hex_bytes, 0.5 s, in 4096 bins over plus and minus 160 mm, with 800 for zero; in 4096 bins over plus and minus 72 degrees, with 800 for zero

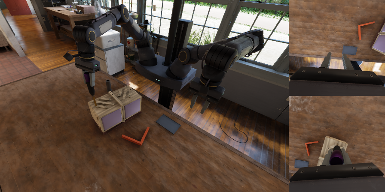R -262 390 540, -8 98 -17, -90 0 44, 29. L 243 382 380, 0 100 0, -76 0 65, 36. Base. Camera 725, 3 65 76, 100 -5 0

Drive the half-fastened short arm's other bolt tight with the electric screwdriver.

7865D9704800800800D2C7FD8017FE800800800AC5800800800
